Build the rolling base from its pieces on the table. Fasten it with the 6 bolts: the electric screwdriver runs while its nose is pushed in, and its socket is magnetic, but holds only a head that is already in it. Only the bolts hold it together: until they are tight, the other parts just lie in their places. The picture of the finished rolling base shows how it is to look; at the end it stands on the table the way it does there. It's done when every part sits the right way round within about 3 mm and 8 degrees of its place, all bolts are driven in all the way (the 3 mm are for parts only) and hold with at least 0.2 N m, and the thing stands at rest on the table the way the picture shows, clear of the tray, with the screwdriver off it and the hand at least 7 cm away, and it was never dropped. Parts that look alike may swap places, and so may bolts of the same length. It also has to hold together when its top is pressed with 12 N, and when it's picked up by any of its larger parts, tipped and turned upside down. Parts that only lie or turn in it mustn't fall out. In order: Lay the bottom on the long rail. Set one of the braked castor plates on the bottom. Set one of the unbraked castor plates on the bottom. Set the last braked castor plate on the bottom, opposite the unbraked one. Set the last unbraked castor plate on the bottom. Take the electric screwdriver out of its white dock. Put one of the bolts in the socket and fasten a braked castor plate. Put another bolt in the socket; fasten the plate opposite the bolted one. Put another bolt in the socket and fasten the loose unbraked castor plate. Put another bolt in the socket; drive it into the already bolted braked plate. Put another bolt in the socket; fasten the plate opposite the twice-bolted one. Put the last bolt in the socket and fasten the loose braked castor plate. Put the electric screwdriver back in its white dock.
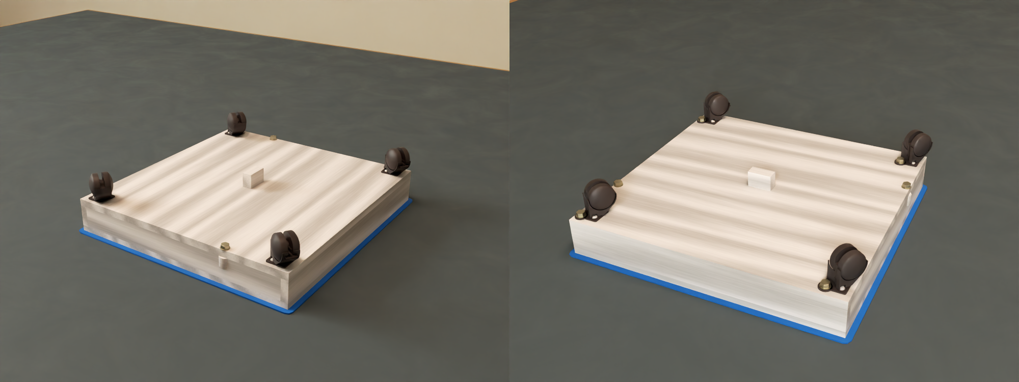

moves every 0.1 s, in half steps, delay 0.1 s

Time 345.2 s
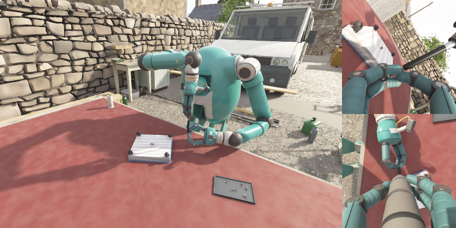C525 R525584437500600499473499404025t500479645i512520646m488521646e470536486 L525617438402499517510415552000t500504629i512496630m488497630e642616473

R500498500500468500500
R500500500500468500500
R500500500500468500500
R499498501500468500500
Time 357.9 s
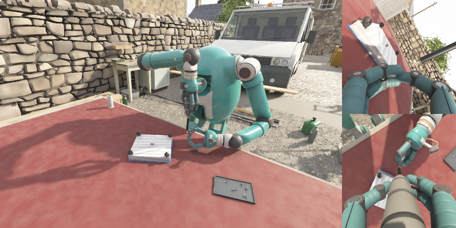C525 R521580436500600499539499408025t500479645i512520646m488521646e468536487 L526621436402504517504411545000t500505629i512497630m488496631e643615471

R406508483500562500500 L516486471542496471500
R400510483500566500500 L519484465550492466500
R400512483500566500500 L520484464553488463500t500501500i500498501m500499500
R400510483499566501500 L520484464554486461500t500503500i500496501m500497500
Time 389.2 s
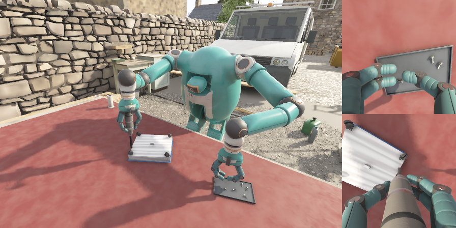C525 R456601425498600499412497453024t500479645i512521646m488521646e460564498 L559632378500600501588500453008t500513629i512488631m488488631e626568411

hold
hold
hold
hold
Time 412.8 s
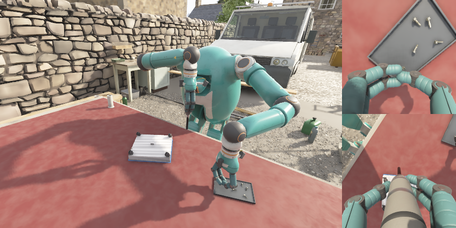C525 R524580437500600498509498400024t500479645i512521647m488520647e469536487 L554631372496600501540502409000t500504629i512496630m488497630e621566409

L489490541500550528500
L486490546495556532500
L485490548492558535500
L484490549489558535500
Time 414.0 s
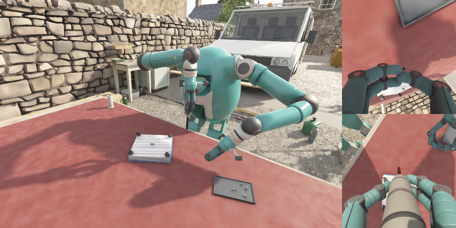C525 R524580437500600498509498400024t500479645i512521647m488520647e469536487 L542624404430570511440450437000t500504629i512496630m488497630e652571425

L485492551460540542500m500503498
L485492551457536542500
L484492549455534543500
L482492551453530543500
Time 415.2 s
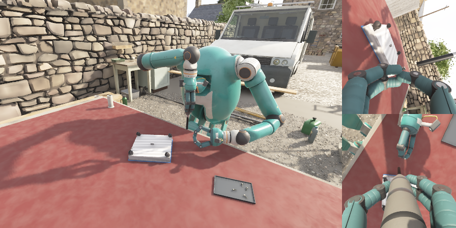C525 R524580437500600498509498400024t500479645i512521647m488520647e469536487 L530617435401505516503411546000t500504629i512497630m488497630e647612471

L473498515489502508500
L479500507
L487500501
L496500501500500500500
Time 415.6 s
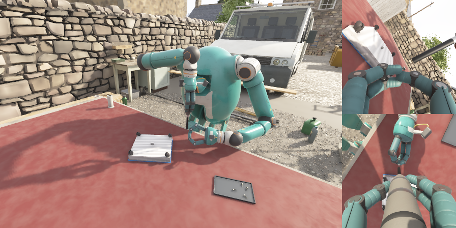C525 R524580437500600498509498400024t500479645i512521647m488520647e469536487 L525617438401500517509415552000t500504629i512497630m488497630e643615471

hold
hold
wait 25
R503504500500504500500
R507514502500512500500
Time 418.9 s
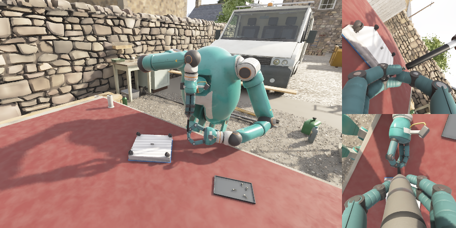C525 R525584437500600498493498400024t500479645i512521647m488520647e469538486 L524617438401500517509415552000t500504629i512497630m488497630e643615471

R501504501500520500500
R501502501500518500500
R499500501500518500500
R499500501500518500500
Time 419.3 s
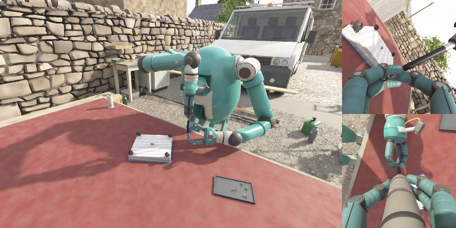C525 R525584437499600498481498402024t500479645i512521647m488520647e469539486 L524617438401500517509415552000t500504629i512497630m488497630e643615471

R497500500500520500500
R499498499500522500500
R500498497501524501500
R503500497501524501500
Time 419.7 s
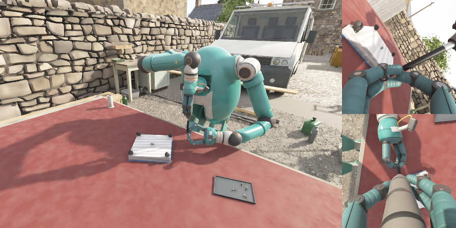C525 R524584437499600499465499406024t500479645i512521646m488520647e470539486 L524617438401500517509415552000t500504629i512497630m488497630e643615471

R503500500500522500500
R503498503500522500500
R503498503500520500500 L500498500
R501498501500516500500
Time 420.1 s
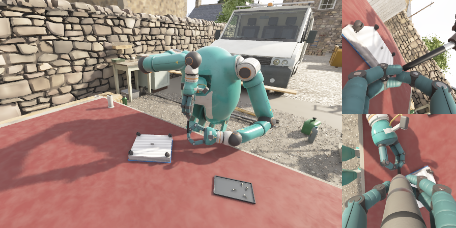C525 R525584437499600499450499413024t500479645i512521647m488520647e470539486 L524617438401500517509415552000t500504629i512497630m488497630e643615471

R500500503500506500500
R499500501500490500500
R497498500500476500500
R499498499500470500500
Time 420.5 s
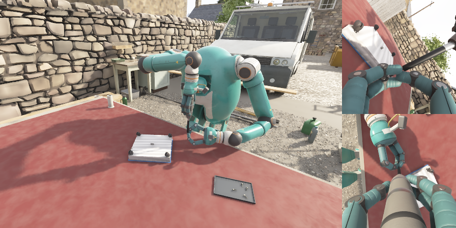C525 R525584437499600499455498411024t500479645i512521647m488520647e470539486 L524617438401500517509415552000t500504629i512497630m488497630e643615471

R499500499500468500500
R500500500500468500500
R500498500500468500500
R500498500500466500500
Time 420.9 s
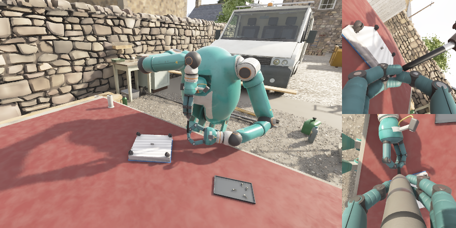C525 R525584437499600498478498403024t500479645i512521647m488520647e470540486 L524617438401500517509415552000t500504629i512497630m488497630e643615471

R500498500500468500500
R500498500500468500500
R500498500500468500500
R499498501500468500500
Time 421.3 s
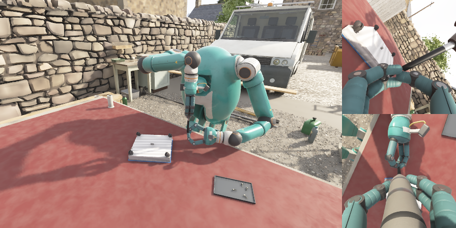C525 R525584437500600498505498400024t500479645i512521647m488520647e469540486 L524617438401500517509415552000t500504629i512497630m488497630e643615471

R497498500500468500500
R499500499500468500500
R500500497501468501500
R501498499501468501500
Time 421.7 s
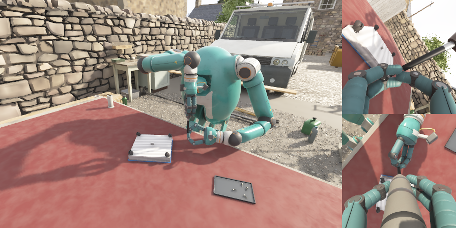C525 R525585437500600498526498403024t500479645i512521647m488520647e469540486 L524617438401500517509415552000t500504629i512497630m488497630e643615471

R500498500500468500500
R500498500500468500500
R500498500500466500500
R500500500500466500500
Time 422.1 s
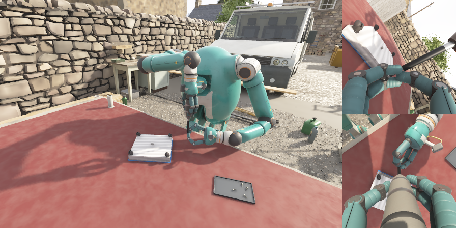C525 R525584436500600498549498413024t500479645i512521647m488520647e469540486 L524617438401500517509415552000t500504629i512497630m488497630e643615471

R500500500500468500500
R500498500500470500500
R500498500500482500500
R500498500500502500500
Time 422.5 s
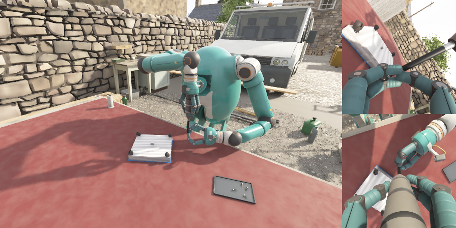C525 R525584436501600499566498425024t500479645i512521647m488520647e469540486 L524617438401500517509415552000t500504629i512497630m488497630e643615471

R500498500500518500500
R500500500500528500500
R500500500500524500500
hold
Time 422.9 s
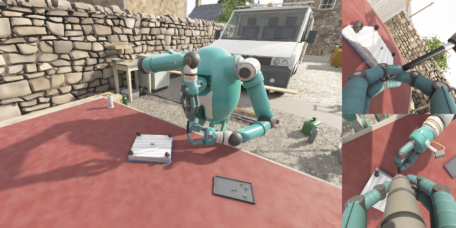C525 R525585436501600499553498415024t500479645i512521647m488520647e469540486 L524617438401500517509415552000t500504629i512497630m488497630e643615471

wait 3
Lt500497498i500503498m500502499
Lt500498499i500502499m500501500
L500502500t500499499i500501499
L500506500m500500499
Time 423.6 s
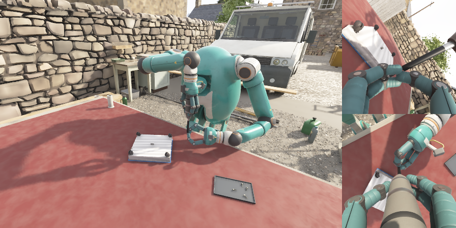C525 R525585436501600499552498415024t500479645i512521647m488520647e469540486 L524617438401500517509415552000t500504629i512497631m488497630e643615471

L500512500t500500499m500500499
L500518500t500499500
L500518500
L500516500m500501500
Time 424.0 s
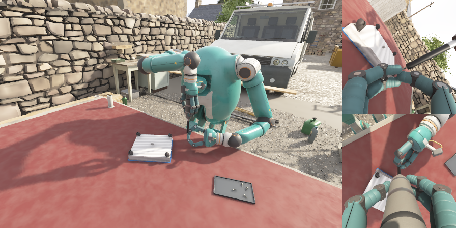C525 R525585436501600499552498415024t500479645i512521647m488520647e469540486 L524620438401500517509415552000t500505629i512497630m488496630e642616472

L500514500i500499500
Lt500500499m500501500
Lt500501500
Lt500501500
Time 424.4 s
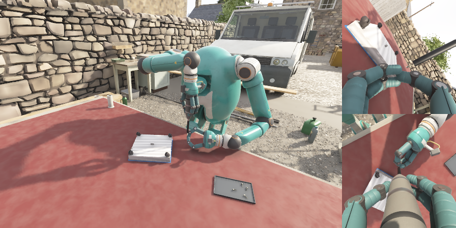C525 R525585436501600499552498415024t500479645i512521647m488520647e469540486 L524622438401500517509415552000t500505629i512496630m488496630e642616473

Lt500499500
Lt500499500
hold
hold
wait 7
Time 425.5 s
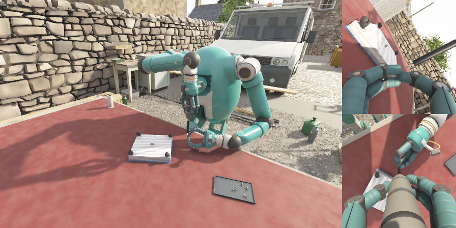C525 R525585436501600499552498415024t500479645i512521647m488520647e469540486 L524622438401500517509415552000t500505629i512496630m488496630e642616473

hold
hold
Lm500500499
Lm500500499
Lm500501500
Lm500501500
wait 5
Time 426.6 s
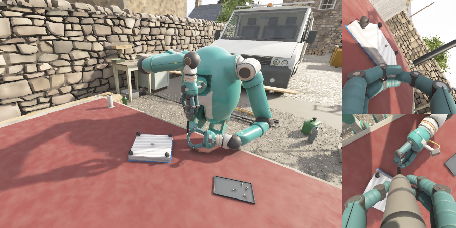C525 R525585436501600499552498415024t500479645i512521647m488520647e469540486 L524622438401500517509415552000t500505629i512496630m488496631e642616473

hold
hold
hold
hold
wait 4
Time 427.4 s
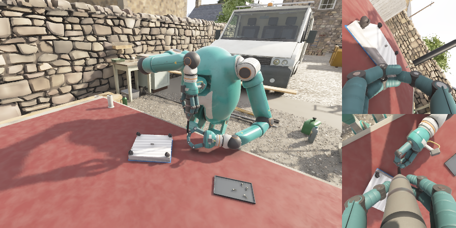C525 R525585436501600499552498415024t500479645i512521647m488520647e469540486 L524622438401500517509415552000t500505629i512496630m488496631e642616473

hold
hold
hold
hold
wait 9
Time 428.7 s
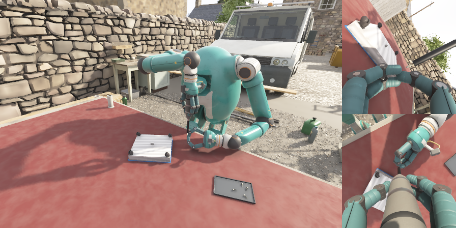C525 R525585436501600499552498415024t500479645i512521647m488520647e469540486 L524622438401500517509415552000t500505629i512496630m488496631e642616473

hold
hold
hold
hold
hold
hold
Rm500484493
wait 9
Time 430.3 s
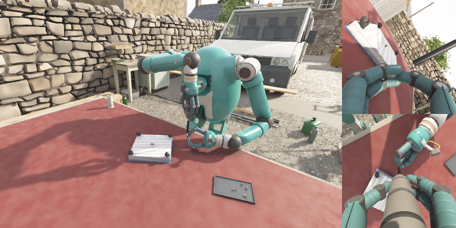C525 R525585436501600499552498415024t500479645i512521646m488520646e469540486 L524622438401500517509415552000t500505629i512496630m488496631e642616473

hold
hold
hold
hold
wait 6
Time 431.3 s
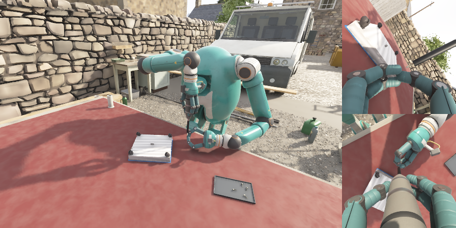C525 R525585436501600499552498415024t500479645i512521646m488520646e469540486 L524622438401500517509415552000t500505629i512496630m488496631e642616473

Rm500484494
hold
hold
hold
hold
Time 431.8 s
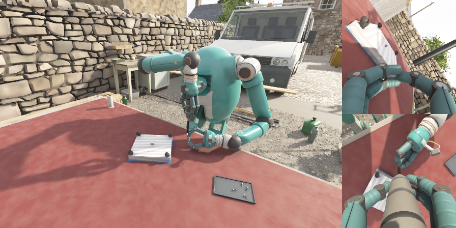C525 R525585436501600499552498415024t500479645i512521647m488520646e469540486 L524622438401500517509415552000t500505629i512496630m488496631e642616473

hold
hold
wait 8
R500492500 L501500499499500499500
R499478501500502500500e499472501 L506500492500498494500
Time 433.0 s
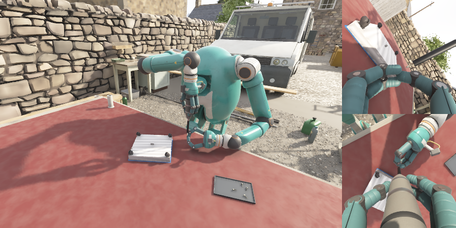C525 R525585436501600499552498415024t500479645i512521647m488520646e469540486 L524622438401500517509415552000t500505629i512496630m488496631e642616473

R494468503500510500500e493458504 L512500483499498487500
R480482508500532500500 L522500468498500477500
R466504514500550500500 L531502454496500467500
R457514513500560500500 L539502437495498457500
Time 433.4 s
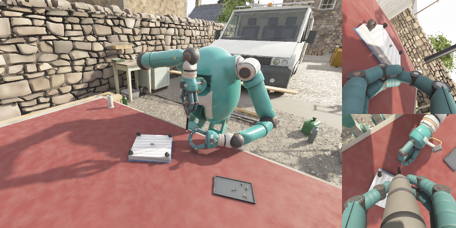C525 R522581438500600499538499407024t500479645i512521647m488520646e466536489 L528623433402513516497416554000t500505629i512496630m488496631e649609462

R457518513500566500500 L545502429494498450500m500500499
R456520515501566501500e468506525 L548502423495498446500t500502500i500498500m500498500
R456520515501566501500 L549502422494496445500t500505500i500495500m500495500
R457518513500564500500 L551504420494496445500t500506500i500494500m500494500
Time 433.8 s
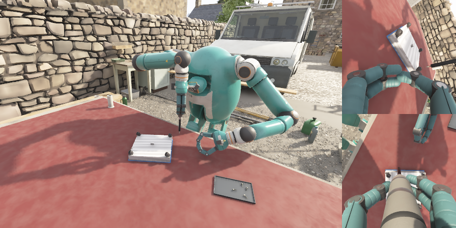C525 R512585441499600499490499400024t500479645i512521647m488520646e459538494 L538624417414549514466425557000t500506629i512495630m488495630e656589440

R463522513500558500500 L551506420495496443500t500505500
R473524509499542501500 L550504419493494443500t500503500
R483528505499524501500 L548504417493494443500t500502500i500498500m500498500
R493526501500510500500 L548506420493494443500
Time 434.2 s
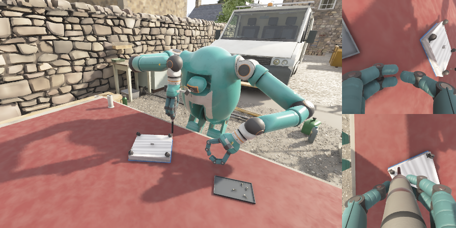C525 R504592443498600499453498412024t500479645i512521647m488520646e454542498 L551626397445583507434452558004t500511629i512490630m488490630e651573425

R499518501 L548506420493496443500t500502500i500498500m500498500
R501508501 L548508420493496443500
L547508422491494445500
L542510426490494446500
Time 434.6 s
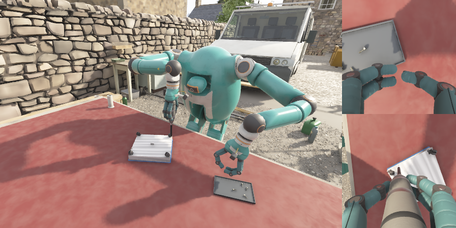C525 R504595443498600499452498412024t500479645i512521647m488520646e454543498 L563628379483599500419486557008t500513629i512488630m488488630e638567415

L535512438491496453500
L520520464495498472500
L507524487497500489500
L501516499
